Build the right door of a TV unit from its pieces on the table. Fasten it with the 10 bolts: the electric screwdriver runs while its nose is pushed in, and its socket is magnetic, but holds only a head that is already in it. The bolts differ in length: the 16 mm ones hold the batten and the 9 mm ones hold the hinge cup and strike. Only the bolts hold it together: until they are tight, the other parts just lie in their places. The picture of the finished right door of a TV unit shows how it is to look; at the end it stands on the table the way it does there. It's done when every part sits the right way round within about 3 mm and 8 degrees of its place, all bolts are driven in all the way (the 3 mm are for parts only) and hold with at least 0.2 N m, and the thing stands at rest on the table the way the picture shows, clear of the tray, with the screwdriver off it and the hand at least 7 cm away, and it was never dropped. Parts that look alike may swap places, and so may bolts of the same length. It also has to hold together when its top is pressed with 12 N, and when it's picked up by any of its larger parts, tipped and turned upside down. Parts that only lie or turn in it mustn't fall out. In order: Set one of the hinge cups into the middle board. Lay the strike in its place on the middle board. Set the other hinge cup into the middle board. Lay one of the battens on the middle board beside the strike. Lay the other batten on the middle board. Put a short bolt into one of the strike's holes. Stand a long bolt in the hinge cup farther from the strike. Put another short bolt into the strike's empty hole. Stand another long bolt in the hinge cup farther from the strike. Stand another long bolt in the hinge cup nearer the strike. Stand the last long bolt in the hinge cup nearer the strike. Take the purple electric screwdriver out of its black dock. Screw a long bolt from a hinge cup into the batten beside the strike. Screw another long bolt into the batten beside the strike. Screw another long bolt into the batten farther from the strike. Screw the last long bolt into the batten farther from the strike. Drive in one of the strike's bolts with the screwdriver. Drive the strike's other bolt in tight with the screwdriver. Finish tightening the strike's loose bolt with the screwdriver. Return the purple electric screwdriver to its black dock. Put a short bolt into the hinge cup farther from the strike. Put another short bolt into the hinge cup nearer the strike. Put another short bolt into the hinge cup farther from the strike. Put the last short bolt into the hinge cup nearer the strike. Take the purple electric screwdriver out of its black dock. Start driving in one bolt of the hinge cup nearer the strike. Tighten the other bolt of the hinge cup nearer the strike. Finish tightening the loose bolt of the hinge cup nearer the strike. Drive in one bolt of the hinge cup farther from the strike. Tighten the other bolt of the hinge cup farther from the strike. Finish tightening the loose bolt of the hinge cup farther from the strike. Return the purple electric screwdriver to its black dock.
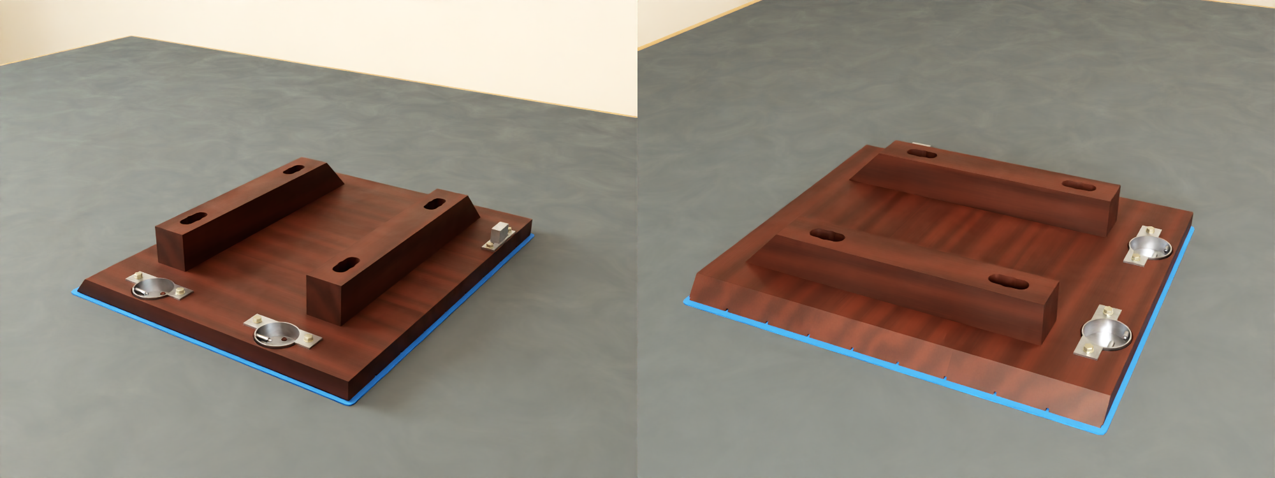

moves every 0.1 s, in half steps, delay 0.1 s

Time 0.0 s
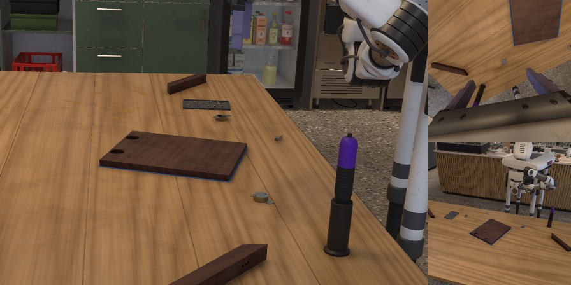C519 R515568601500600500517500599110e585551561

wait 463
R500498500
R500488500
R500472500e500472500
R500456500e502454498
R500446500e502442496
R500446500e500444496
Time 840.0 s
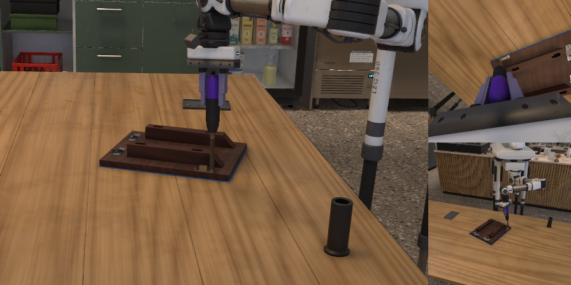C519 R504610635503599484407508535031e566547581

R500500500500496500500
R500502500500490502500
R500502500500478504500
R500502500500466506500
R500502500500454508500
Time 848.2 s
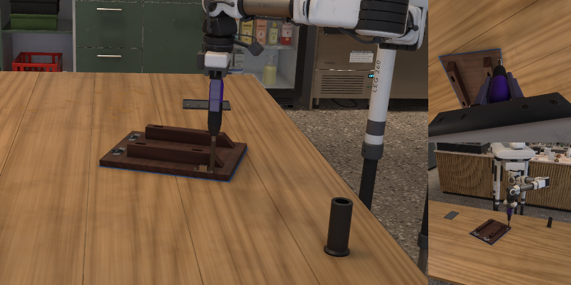C519 R505610630500600500490500401031e578546576

R500508500
R500508500
R500508502
R500510502
hold
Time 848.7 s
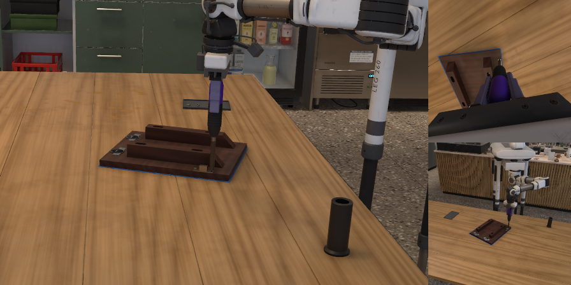C519 R505611630500600500490500401031e577546576

hold
R500508500
R500510500
hold
hold
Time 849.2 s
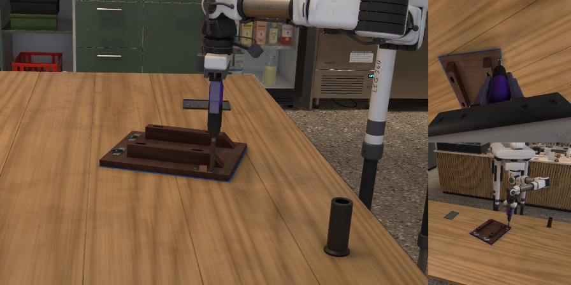C519 R505611630500600500490500401031e577547576

R500510502
hold
hold
R500510500
hold
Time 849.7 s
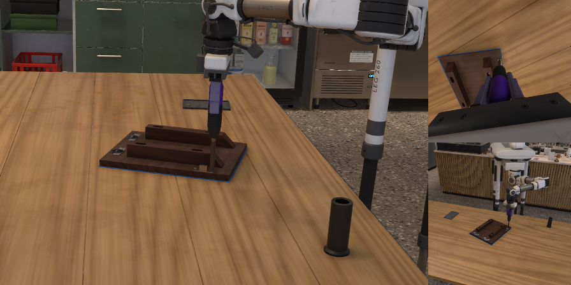C519 R505611630500600500490500401031e577547576

hold
R500512502
hold
hold
R500510500
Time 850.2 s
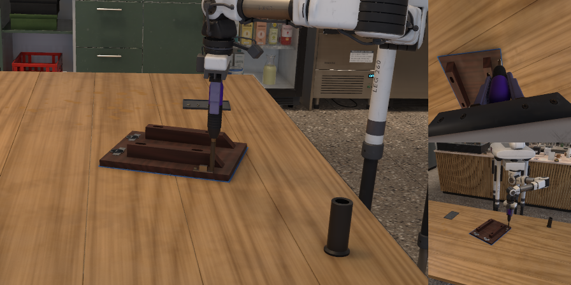C519 R505612630500600500490500401031e577547576

hold
hold
R500510502
hold
R500512502
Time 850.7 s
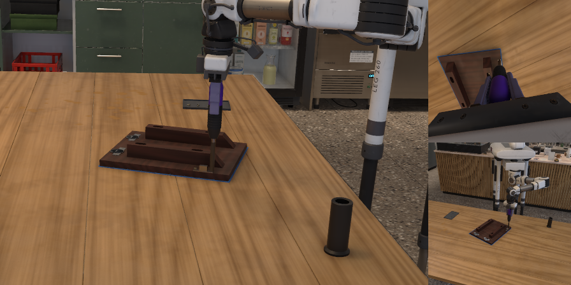C519 R505612630500600500490500401031e577547576

hold
R500510500
hold
hold
hold
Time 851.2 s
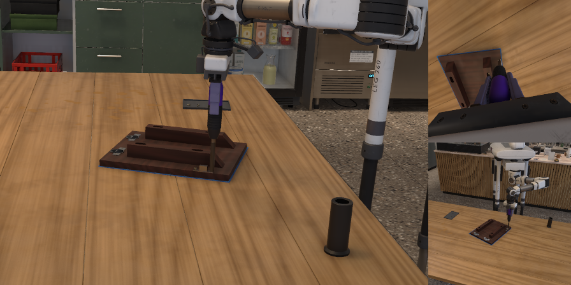C519 R505612630500600500490500400031e577547576

R500512502
hold
hold
hold
Re504452512
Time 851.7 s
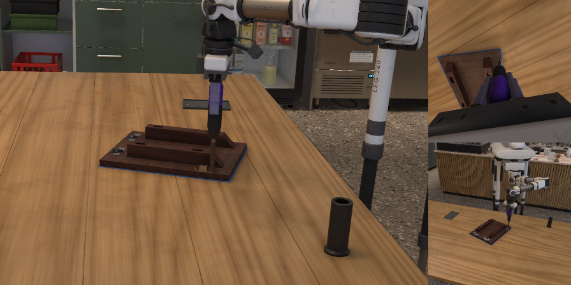C519 R505612630500600500490500401031e577547576

hold
hold
hold
hold
hold
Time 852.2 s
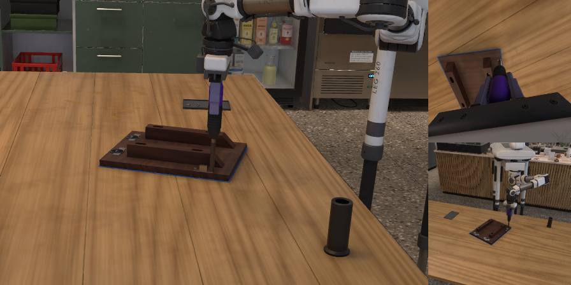C519 R505612630500600500490500401031e578540578

hold
hold
hold
hold
R500506500
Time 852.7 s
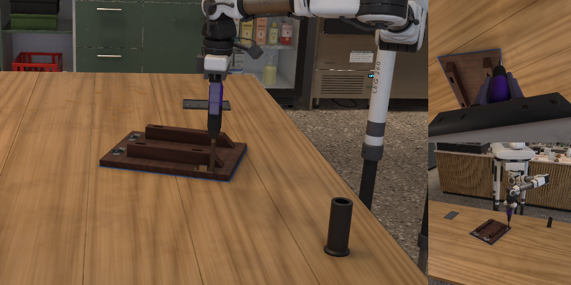C519 R505612630500600500490500401031e578540578

R500496502
R498482502
R494468502
R478454506
R460452511
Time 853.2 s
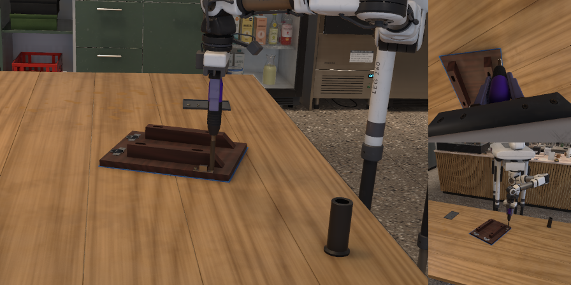C519 R505609630500600500490500401031e578539578

R460472511
R472498507
R486508502
hold
hold
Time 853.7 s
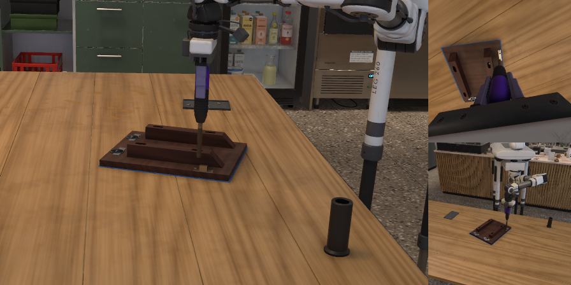C519 R497604632500600501490501401031e572537581

hold
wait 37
R498504500
R494514498
R494522498
R496524498
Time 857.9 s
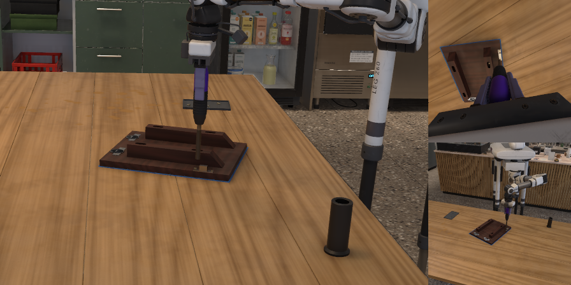C519 R497605632500600501490501401031e571538581

R498516500
hold
hold
R500498500
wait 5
R500502500
R500506500
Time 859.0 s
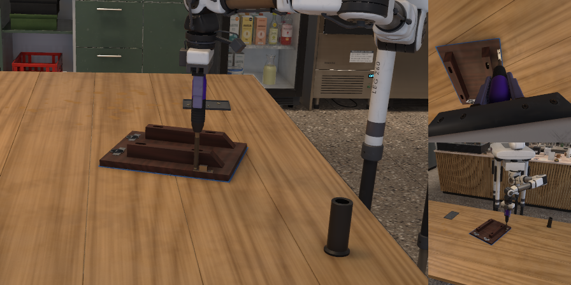C519 R496609632500600501490501401031e570540581

R500508500
R500508500
R500510500
hold
R500508500
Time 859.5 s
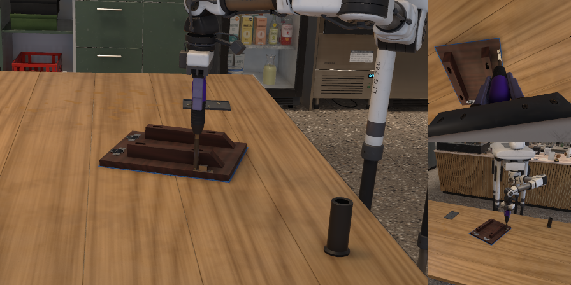C519 R496610632500600501490501401031e570540581

R500510500
hold
R502508500
hold
R500510500
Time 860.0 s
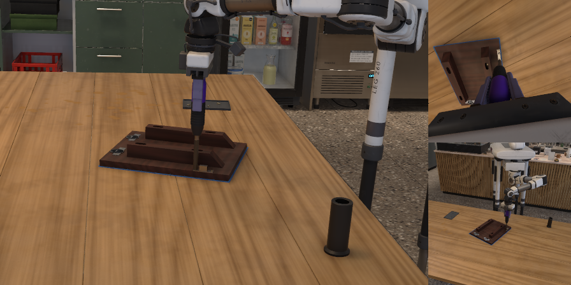C519 R496611632500600500490500401031e570541581

R500510502
R500510502
R502510500
R502510500
R502510500
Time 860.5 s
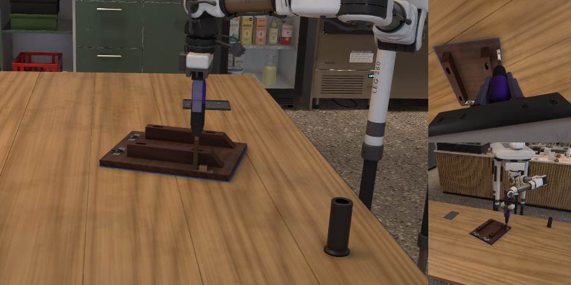C519 R496611632500600500490500401031e569541581

R500512500
hold
hold
hold
R502512500
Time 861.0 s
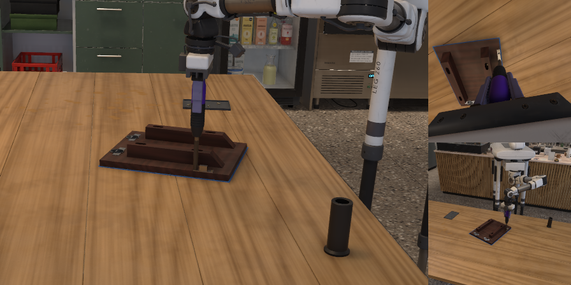C519 R496612632500600500490500401031e569541581

hold
hold
hold
hold
hold
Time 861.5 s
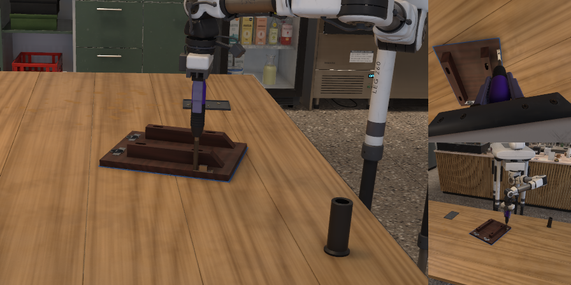C519 R496612632500600500490500401031e570541581

hold
hold
hold
Re498484506
hold
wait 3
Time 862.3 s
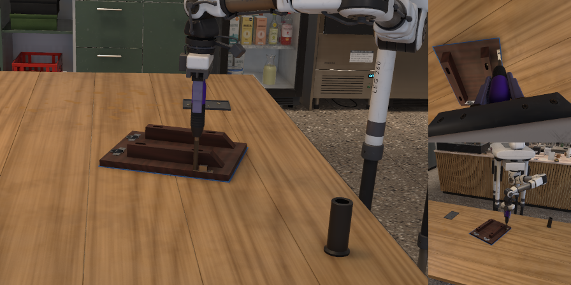C519 R496612632500600500490500401031e570538582

hold
hold
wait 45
R500502502
R500492502
R502480498502502500500
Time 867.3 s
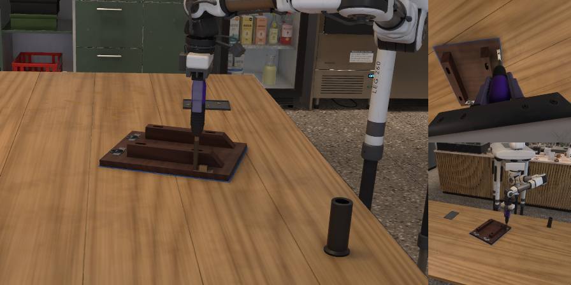C519 R496611632500600500490500401031e570538582

R508470492502506500500
R525462473500518500500
R541472453500528500500
R549480439500536500500
R551482435500538498500
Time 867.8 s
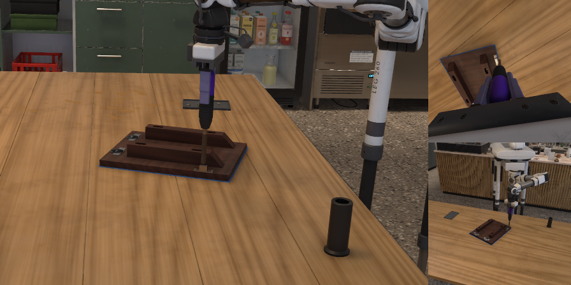C519 R502605625500600501475501403031e577536579

R553480435500538498500
R553480435500538500500
R551480435500538500500
R549478435500538500500
R549476439500540500500
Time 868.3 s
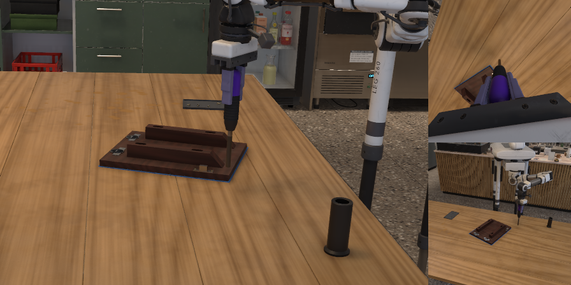C519 R515600608500600501443501418031e596537573

R551476443498540500500
R553478443498538500500
R553480439500538498500
R551480435500538498500
R551480433500538500500
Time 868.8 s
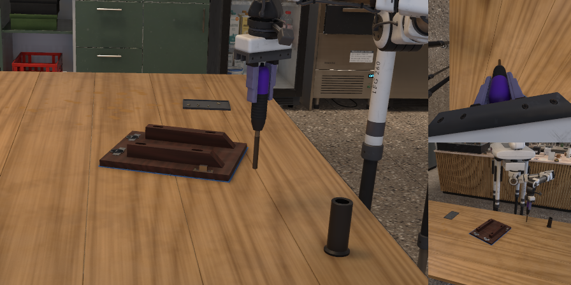C519 R528594592500600501418501442031e614540572

R551480431500538500500
R551480433500540500500
R551476435500540500500
R553476437500538498500
R553478437500538498500e546498513
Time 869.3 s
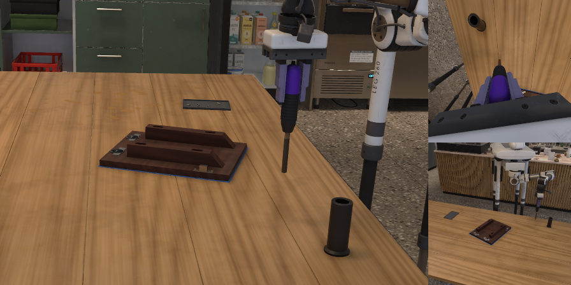C519 R541589574500600501403500474031e629544573

R553480435498538500500e546478519
R553480433498538500500
R551478433500540500500
R551480433500540500500
R549482433500538500500e526486513
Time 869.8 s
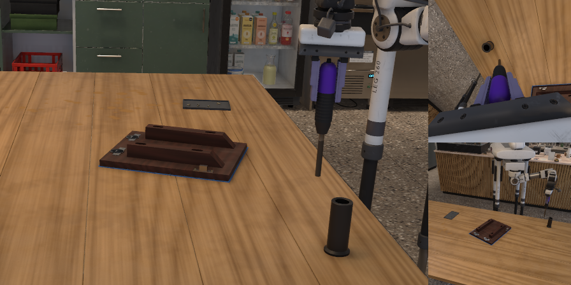C519 R554584557500600501400500509031e640543576

R547488437500536500500e522472518
R541494445498532500500
R525506463498522500500
R512514482500512500500
R504512496
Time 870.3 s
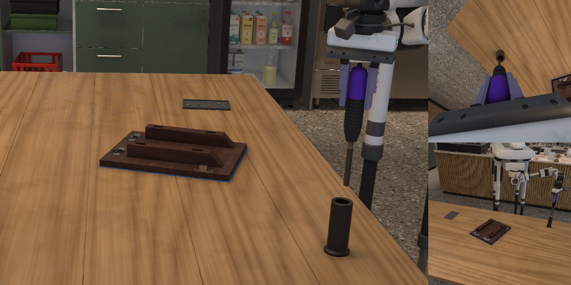C519 R564583543500600500406500535031e645541579

hold
hold
R500498500
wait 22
R498508500
R496522502
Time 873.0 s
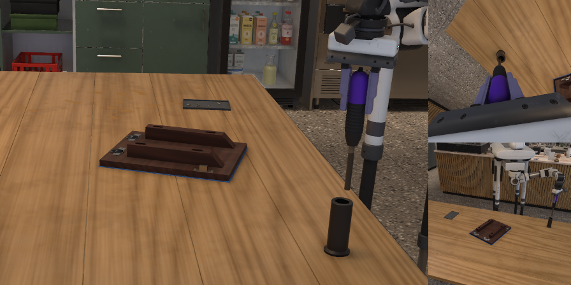C519 R564585543500600501407500536031e646542579

R492540504
R490550504
R492554504
R496554502
R502550500
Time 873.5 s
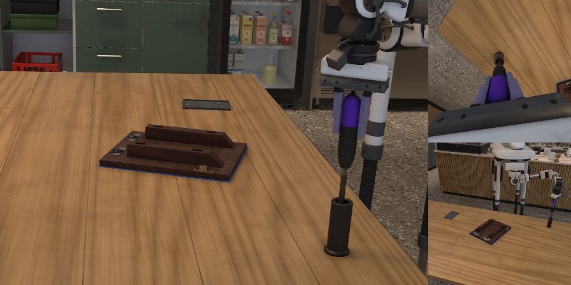C519 R562597544500600501407500536031e645547577

R504544500
R504544502
R502544502
R502538500
R500528498
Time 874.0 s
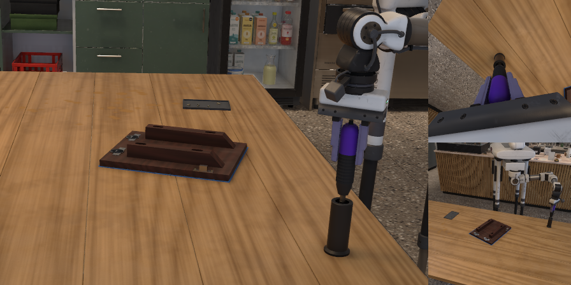C519 R563609544500600501407500536031e647554577

R500516500
hold
hold
hold
hold
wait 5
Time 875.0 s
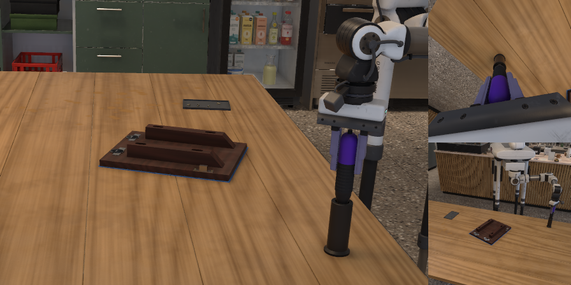C519 R563612544500600501407500536031e647556577

R500502500
R500504500
R500504502
R500504502
R500504500
R500506500
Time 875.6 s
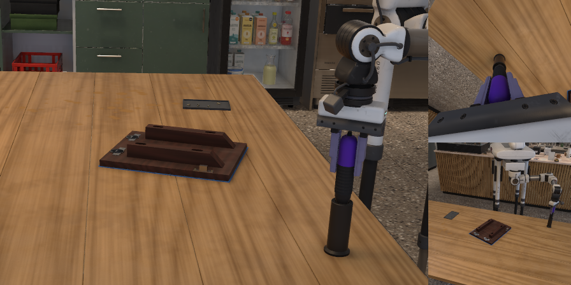C519 R563614544500600501407500536031e647556577

R500506500
R500506500
hold
hold
R500500500
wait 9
R500500500500500500517
hold
hold
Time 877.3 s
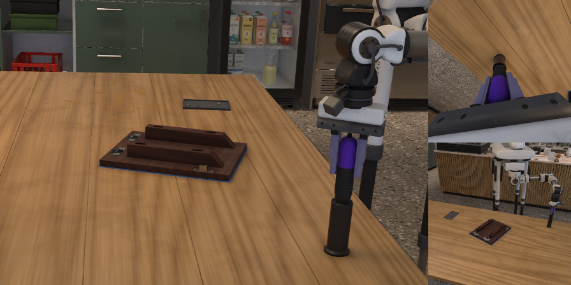C519 R563614544500600501407500536031e647557577

hold
hold
hold
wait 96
R498486500
R498468500
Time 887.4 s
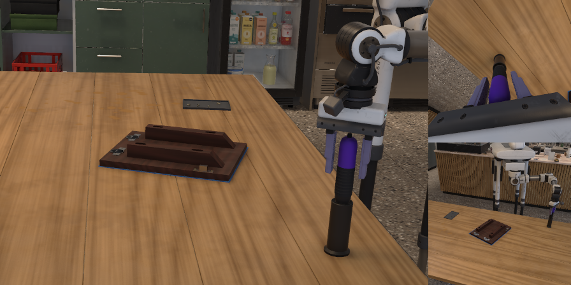C519 R563614544500600501407500536048e647557577

R498444500
R498426500
R496414500
R496414506500500500482
R491444536504502498500
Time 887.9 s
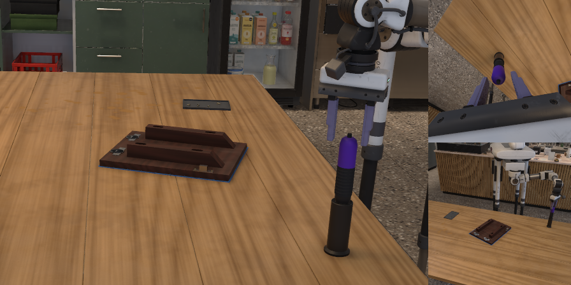C519 R562597544500600500407500536048e646549577

R482480572508504496500
R476508597510504496500
R474518603512504496500
R476522603514506496500
R480522600514506496500
